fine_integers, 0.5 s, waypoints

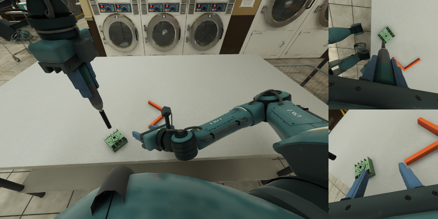R 395 -32 78, 73 43 -53, 33 -90 -27, 67. L 411 79 294, 0 0 -100, 92 -39 0, 28. Base. Head -17 46. Camera 106 -24 485, 66 -21 -72, -30 -95 0
39532,-3227,7793,-24260,-2498,-12385,6724,41128,7918,29431,26137,17393,34,2845,0,0,0,-3053,8012

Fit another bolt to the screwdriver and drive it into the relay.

40736,-9845,8535,-23672,4074,-9121,5854,41124,7900,29533,26141,17397,50,0,7,11,0,-3049,8012
